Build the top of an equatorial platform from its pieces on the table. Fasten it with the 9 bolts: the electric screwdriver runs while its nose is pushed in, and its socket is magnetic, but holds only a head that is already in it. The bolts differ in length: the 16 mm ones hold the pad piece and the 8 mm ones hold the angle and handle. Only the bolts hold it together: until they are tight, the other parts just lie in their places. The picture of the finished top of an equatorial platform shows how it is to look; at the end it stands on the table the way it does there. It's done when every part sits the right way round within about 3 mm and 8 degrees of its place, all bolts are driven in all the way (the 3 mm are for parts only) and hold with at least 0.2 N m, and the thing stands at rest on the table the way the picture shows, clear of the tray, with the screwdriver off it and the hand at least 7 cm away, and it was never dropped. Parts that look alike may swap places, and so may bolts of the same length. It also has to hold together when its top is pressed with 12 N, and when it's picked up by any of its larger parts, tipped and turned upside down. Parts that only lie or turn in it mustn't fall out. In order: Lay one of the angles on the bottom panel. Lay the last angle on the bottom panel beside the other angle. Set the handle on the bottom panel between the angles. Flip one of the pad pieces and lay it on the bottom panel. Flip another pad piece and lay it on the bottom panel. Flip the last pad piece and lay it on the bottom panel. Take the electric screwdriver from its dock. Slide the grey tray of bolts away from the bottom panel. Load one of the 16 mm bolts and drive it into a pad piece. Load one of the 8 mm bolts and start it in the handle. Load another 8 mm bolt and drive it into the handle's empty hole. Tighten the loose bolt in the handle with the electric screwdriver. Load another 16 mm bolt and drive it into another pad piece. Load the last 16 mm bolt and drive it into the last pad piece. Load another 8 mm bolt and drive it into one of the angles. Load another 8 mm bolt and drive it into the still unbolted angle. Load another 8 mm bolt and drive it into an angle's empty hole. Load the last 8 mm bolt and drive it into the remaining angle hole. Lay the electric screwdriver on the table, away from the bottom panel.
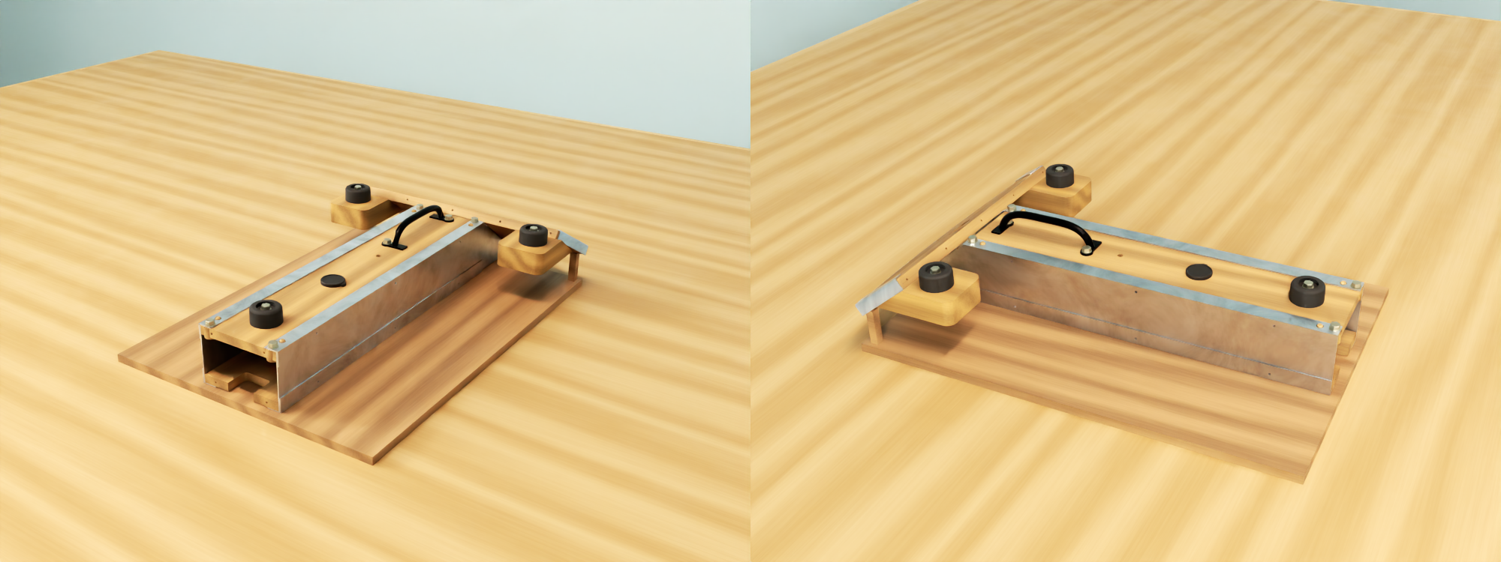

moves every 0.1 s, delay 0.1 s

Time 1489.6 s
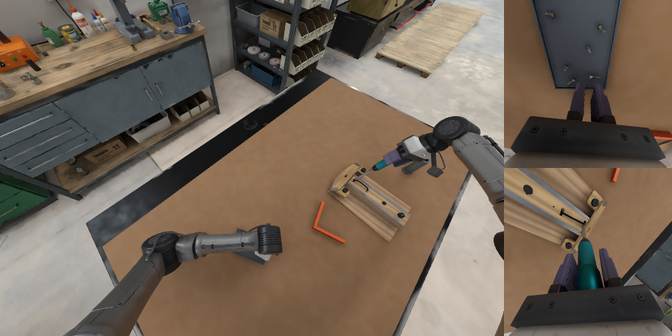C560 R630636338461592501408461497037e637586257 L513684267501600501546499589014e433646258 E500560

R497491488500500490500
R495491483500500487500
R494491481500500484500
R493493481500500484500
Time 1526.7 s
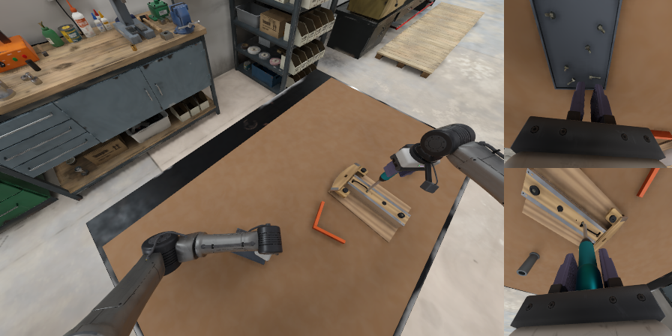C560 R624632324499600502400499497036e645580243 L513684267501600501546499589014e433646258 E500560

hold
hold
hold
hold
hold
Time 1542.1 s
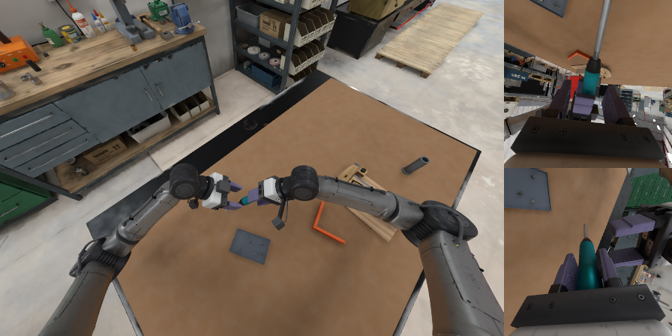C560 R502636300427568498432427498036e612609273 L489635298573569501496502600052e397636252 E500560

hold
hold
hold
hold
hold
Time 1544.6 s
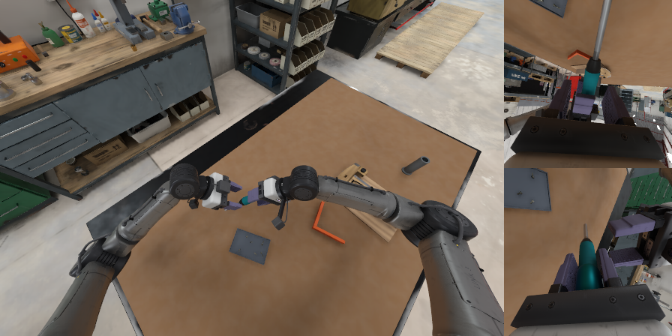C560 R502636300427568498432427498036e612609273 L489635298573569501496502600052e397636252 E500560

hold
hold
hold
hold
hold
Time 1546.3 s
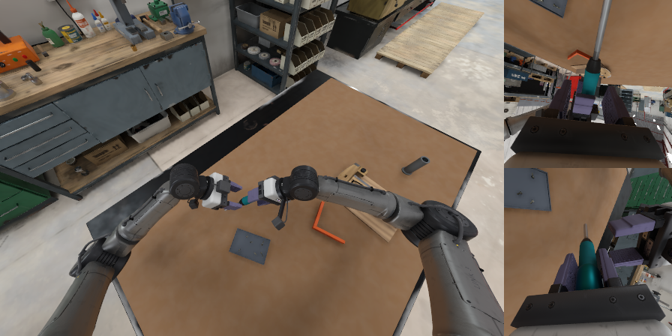C560 R502636300427568498432427498036e612609273 L489635298573569501496502600052e397636252 E500560

hold
hold
hold
hold
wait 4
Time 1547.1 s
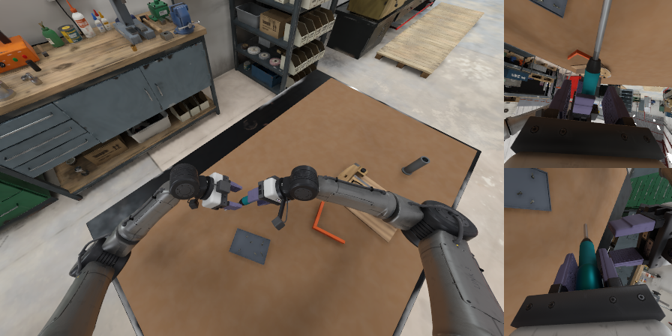C560 R502636300427568498432427498036e612609273 L489635298573569501496502600052e397636252 E500560

hold
hold
hold
hold
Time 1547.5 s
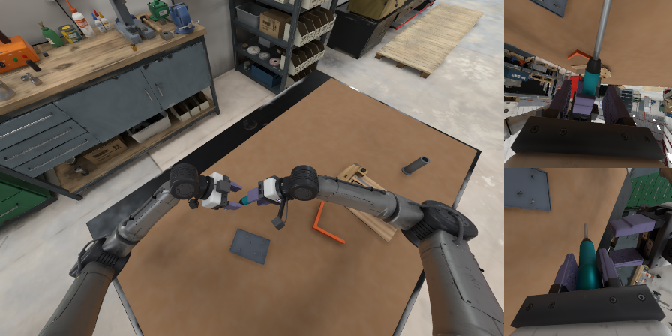C560 R502636300427568498432427498036e612609273 L489635298573569501496502600052e397636252 E500560

hold
hold
hold
hold
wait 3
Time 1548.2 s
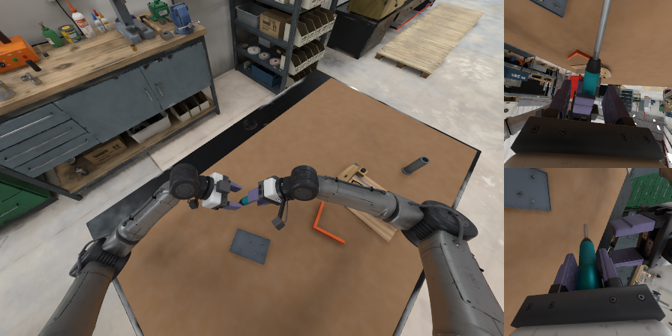C560 R502636300427568498432427498036e612609273 L489635298573569501496502600052e397636252 E500560

hold
hold
hold
hold
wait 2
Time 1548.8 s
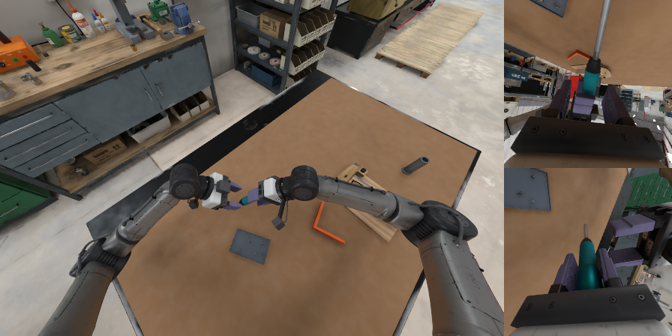C560 R502636300427568498432427498036e612609273 L489635298573569501496502600052e397636252 E500560

hold
hold
hold
hold
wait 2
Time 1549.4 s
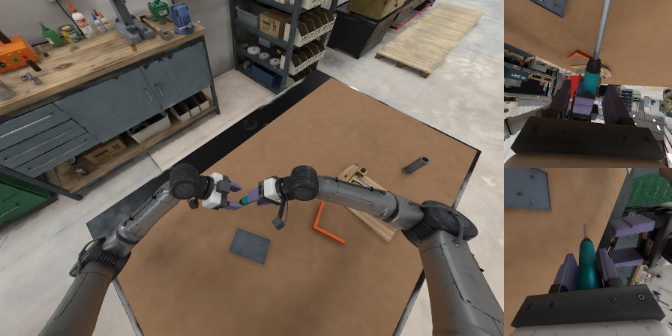C560 R502636300427568498432427498036e612609273 L489635298573569501496502600052e397636252 E500560

hold
hold
hold
hold
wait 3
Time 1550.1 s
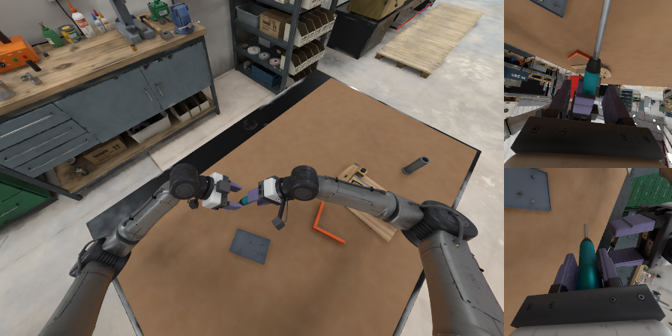C560 R502636300427568498432427498036e612609273 L489635298573569501496502600052e397636252 E500560

hold
hold
hold
hold
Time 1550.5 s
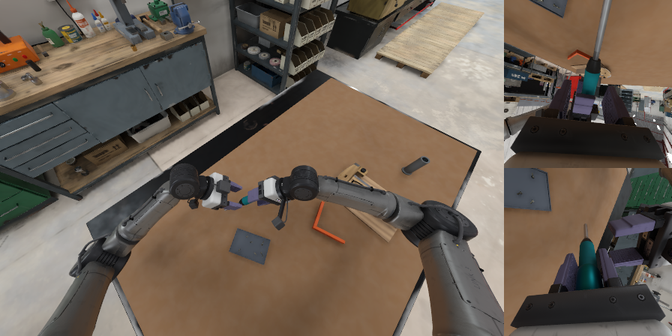C560 R502636300427568498432427498036e612609273 L489635298573569501496502600052e397636252 E500560

hold
hold
hold
hold
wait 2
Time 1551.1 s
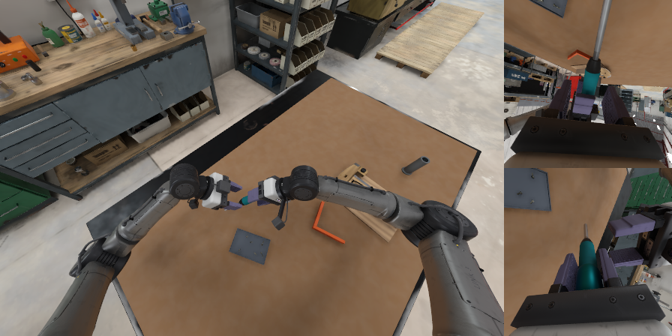C560 R502636300427568498432427498036e612609273 L489635298573569501496502600052e397636252 E500560

hold
hold
L501501500
L503502500
L506505501500499500500
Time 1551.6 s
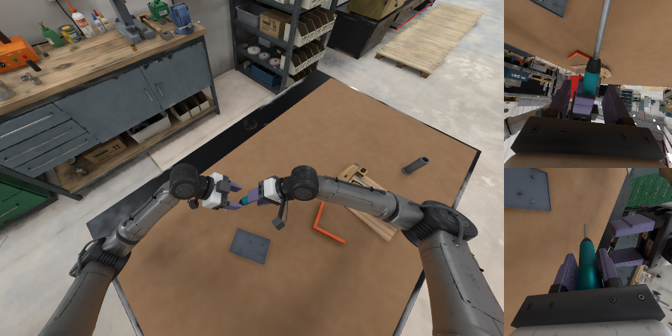C560 R502636300427568498432427498036e612609273 L489635298573569501496502600052e397636252 E500560

L510510502
L514513503499499500500
L515513503499499500500
L513512503499499500500
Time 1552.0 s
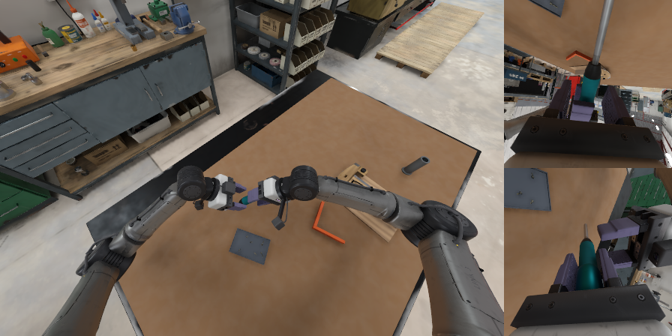C560 R502636300427568498432427498036e612609273 L493639299573569502495503600052e401638252 E500560

L511510502
L509508501
L506505500
L503503500
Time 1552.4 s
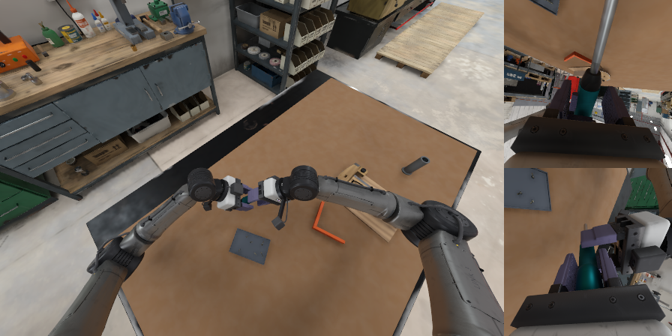C560 R502636300427568498432427498036e612609273 L498644300573569502494504600052e405640253 E500560

hold
hold
hold
hold
hold
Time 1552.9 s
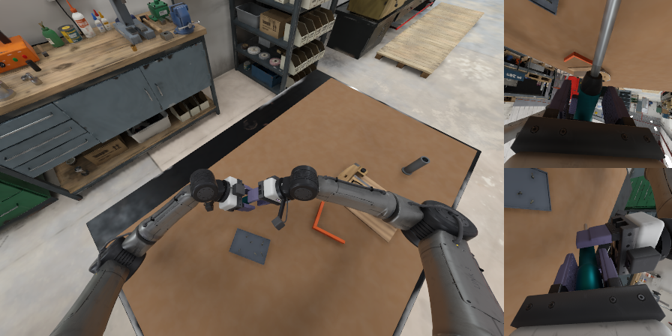C560 R502636300427568498432427498036e612609273 L499644300573569502494503600052e406641253 E500560

hold
hold
hold
hold
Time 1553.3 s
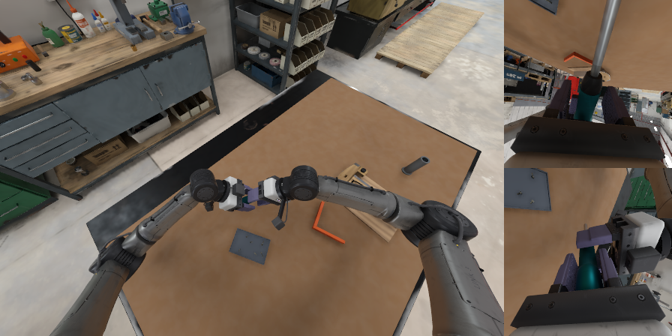C560 R502636300427568498432427498036e612609273 L499644300573569502494503600052e406641253 E500560

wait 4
L500501501
hold
L500501500
hold
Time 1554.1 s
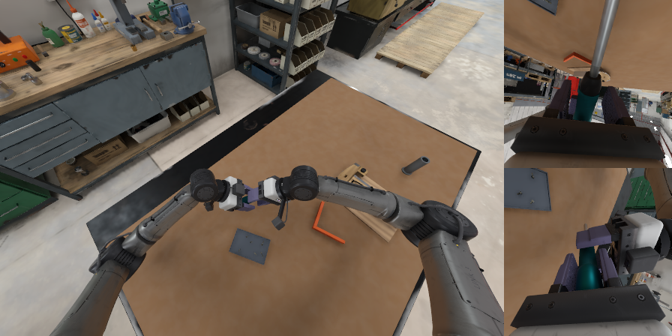C560 R502636300427568498432427498036e612609273 L499645300573569502494503600052e406641253 E500560

hold
hold
hold
hold
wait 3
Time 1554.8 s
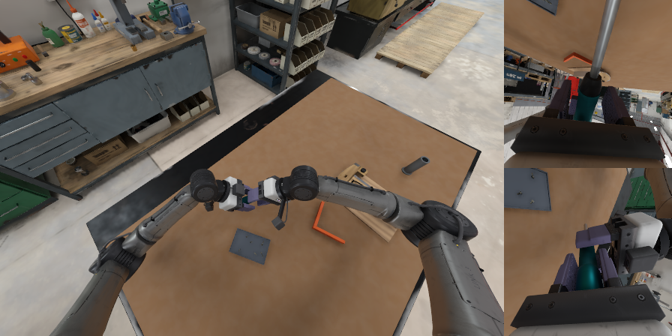C560 R502636300427568498432427498036e612609273 L499645300573569502494503600052e406641253 E500560

hold
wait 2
L500500500500500500460
L500500500500500500460
L500500500500500500460
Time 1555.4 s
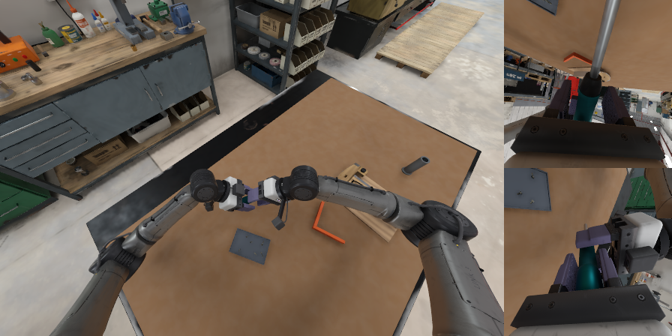C560 R502636300427568498432427498036e612609273 L499645300573569502494503600052e406641253 E500560

L500500500500500500460
L500500500500500500460
hold
hold
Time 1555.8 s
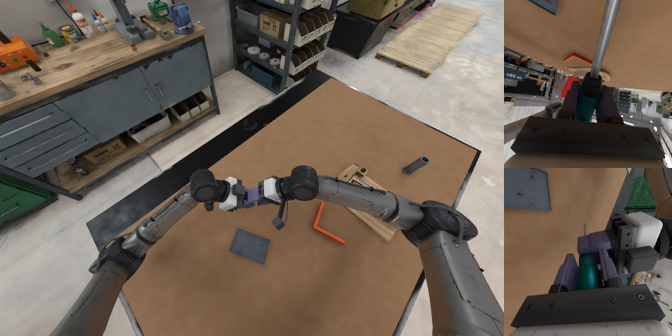C560 R502636300427568499432427498036e612609273 L499645300573569502494504600030e406641253 E500560

hold
hold
hold
hold
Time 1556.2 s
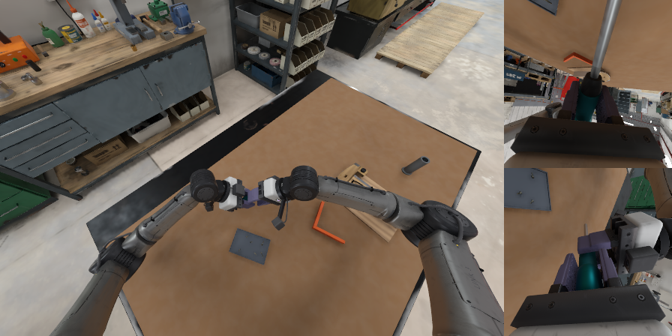C560 R502636300427568499432427498036e612609273 L499645300573569502494504600029e406641253 E500560

hold
hold
hold
hold
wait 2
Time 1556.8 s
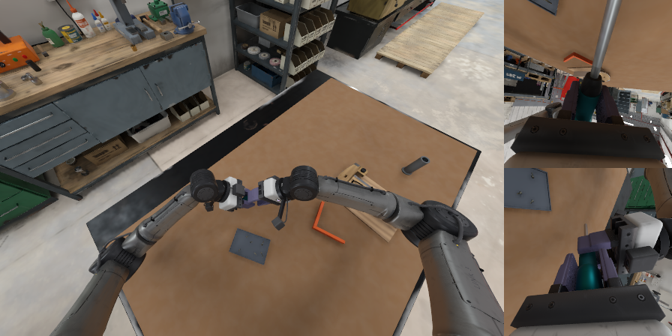C560 R502636300427568499432427498036e612609273 L499645300573569502494504600029e406641253 E500560

hold
hold
hold
hold
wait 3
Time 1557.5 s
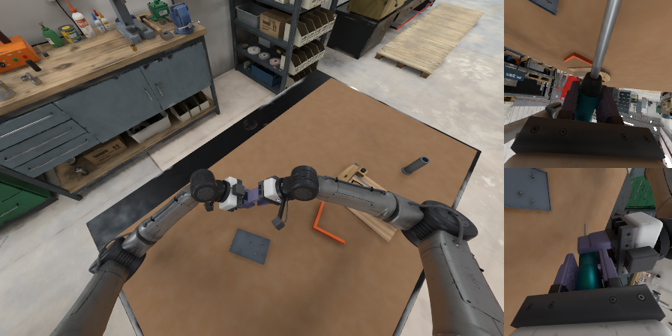C560 R502636300427568499432427498036e612609273 L499645300573569502494504600029e406641253 E500560

hold
R500500500500500500515
R500500500500500500512
hold
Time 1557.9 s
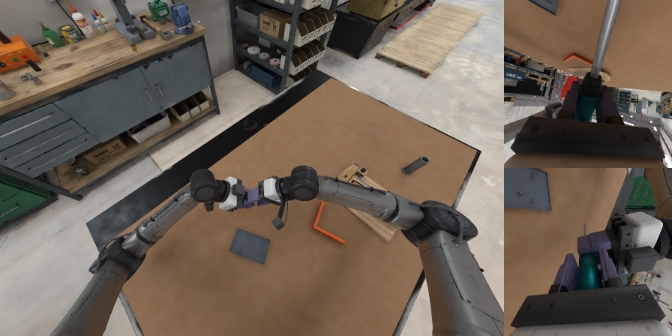C560 R502636300427569499431427498035e612609273 L499645300573569502494504600029e406641253 E500560

hold
hold
hold
hold
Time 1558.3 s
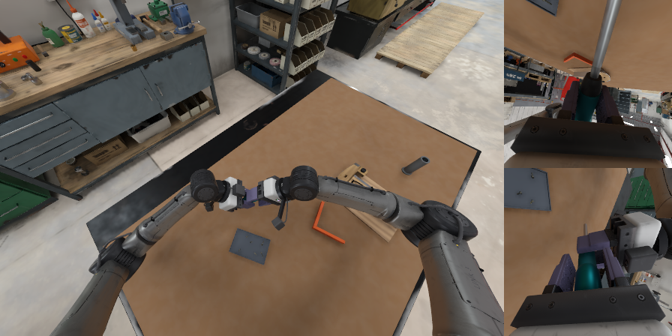C560 R502636300427568499432427498048e612609273 L499645300573569502494504600029e406641253 E500560

hold
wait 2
R500500501500499500500
R500499502499499499500
R500498503498498498500
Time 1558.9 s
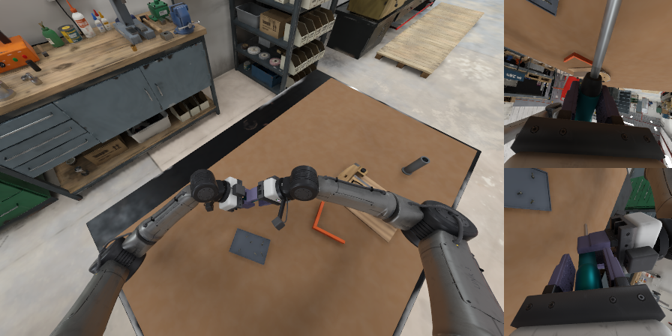C560 R502636300427568498432427497048e612609273 L499645300573569502494503600029e406641253 E500560

R500498503497497497500
R500499503497498496500
R500499502
R500499501500499499500
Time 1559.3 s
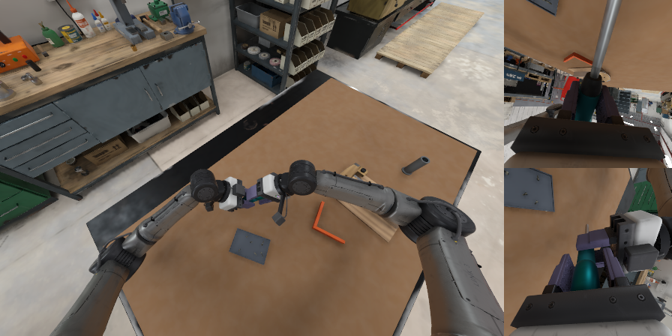C560 R502636301430571493428430498048e610607275 L499645300573569502494503600029e406641253 E500560

hold
R500500500500500500500
hold
hold
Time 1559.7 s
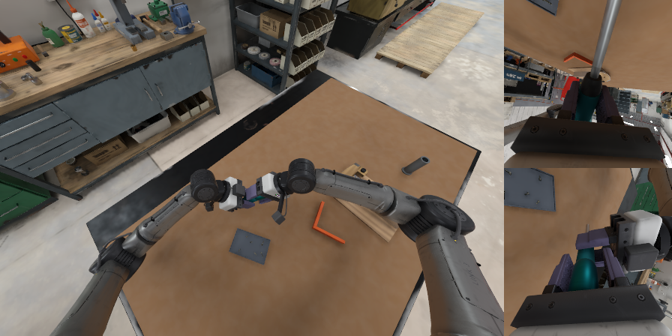C560 R502636301431572493428431497048e610607275 L499645300573569502494503600029e406641253 E500560

hold
hold
hold
hold
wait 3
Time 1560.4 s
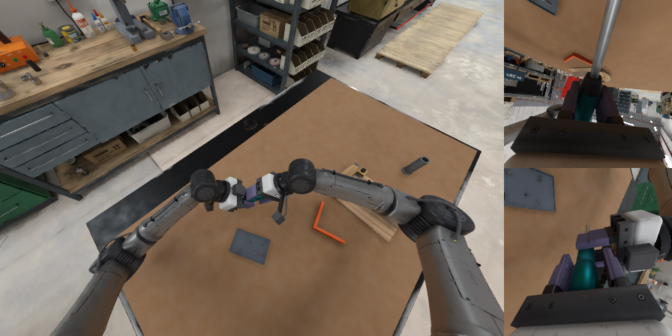C560 R502636301431572493428431497048e610607275 L499645300573569502494503600029e406641253 E500560

hold
hold
hold
hold
hold
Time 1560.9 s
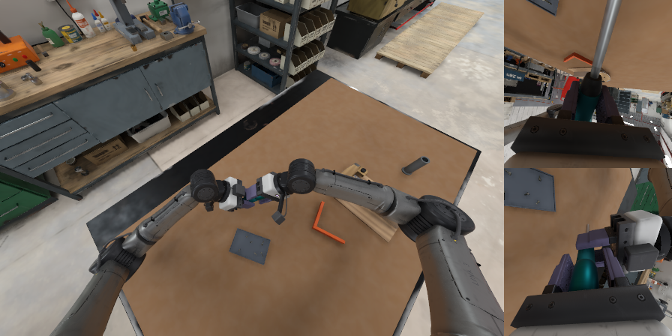C560 R502636301431572493428431497048e610607275 L499645300573569502494503600029e406641253 E500560

hold
hold
hold
hold
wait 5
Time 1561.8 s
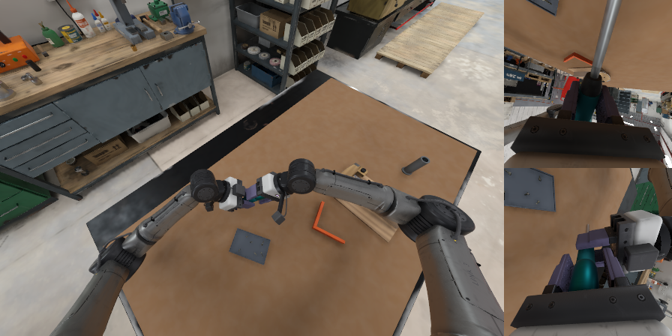C560 R502636301431572493428431497048e610607275 L499645300573569502494503600029e406641253 E500560

hold
hold
hold
hold
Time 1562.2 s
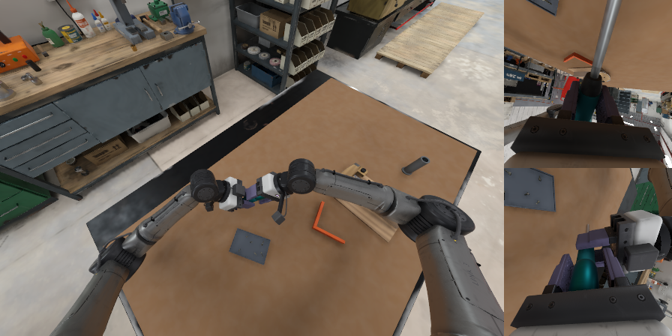C560 R502636301431572493428431497048e610607275 L499645300573569502494503600029e406641253 E500560

hold
hold
hold
R500500500500500500460
R500500500500500500460
R500500500500500500460
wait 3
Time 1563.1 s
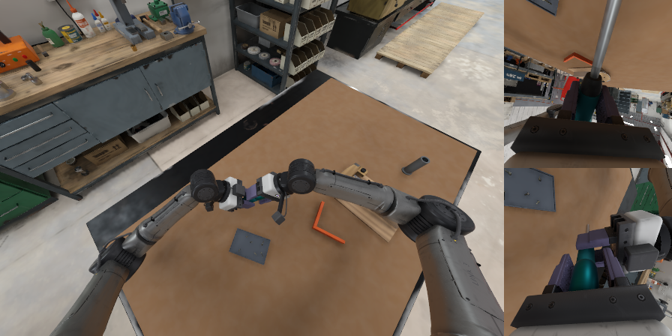C560 R502636301431572493428431497047e610607275 L499645300573569502494503600029e406641253 E500560

R500500500500500500460
R498499500500500500464
hold
hold
hold
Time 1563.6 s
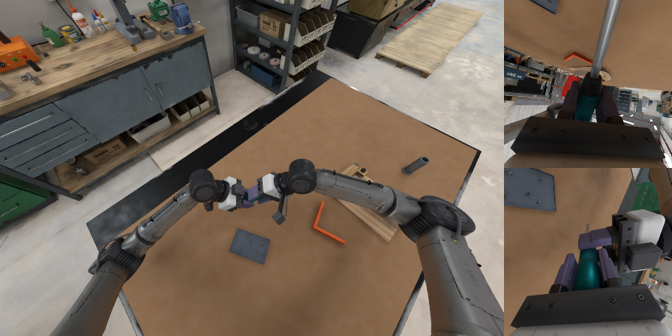C560 R502636301431572493428431498035e610607275 L499645300573568502494503600029e405641252 E500560

R499499500
hold
hold
hold
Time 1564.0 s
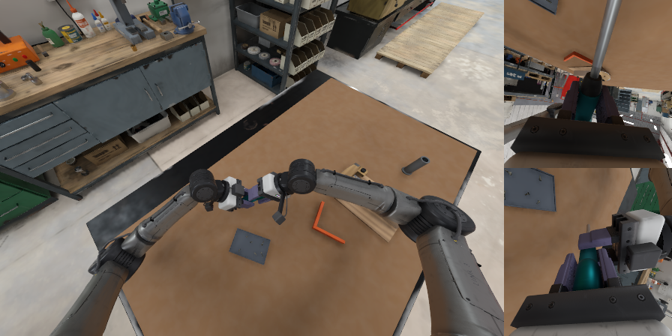C560 R502636301431572493428431498035e610607275 L499645300573568502494503600029e405641252 E500560

hold
hold
hold
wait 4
L501501500500500502521
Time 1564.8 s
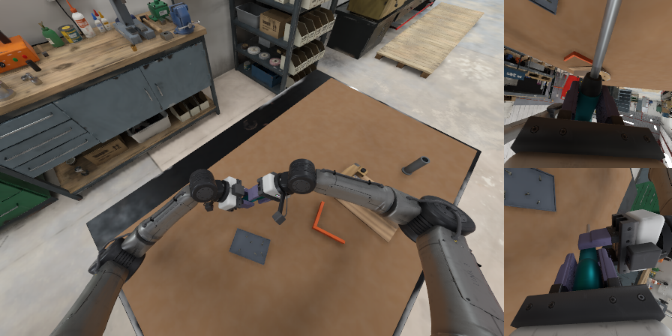C560 R502636301431572493428431498035e610607275 L499645300573568502494503600029e405641252 E500560

hold
hold
hold
hold
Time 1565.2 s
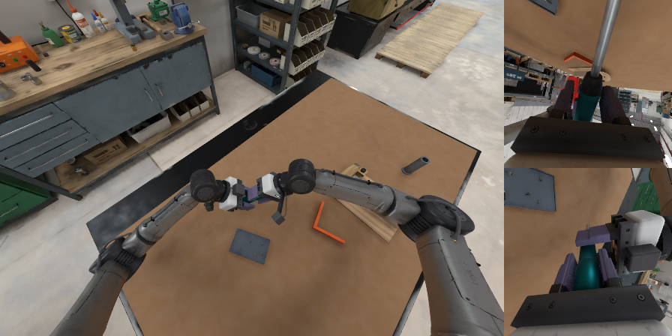C560 R502636301431572493428431498035e610607275 L499645300573569502494503600048e406641253 E500560

hold
hold
L498498500
L495495500
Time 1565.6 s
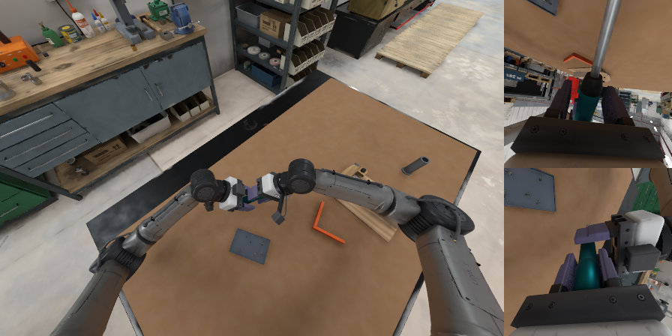C560 R502636301431572493428431498035e610607275 L499645300572569502494503600050e406641253 E500560

L489490500
L484485500
L481483500
L482484501
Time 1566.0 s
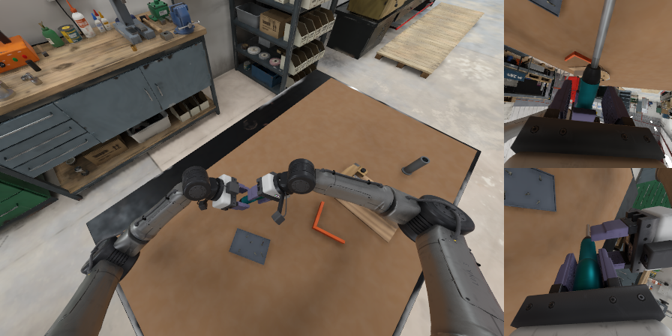C560 R502636301431572493428431498035e610607275 L494640300572569502494503600050e402639253 E500560

R500499500 L487488500
L491492500
L495496500
hold
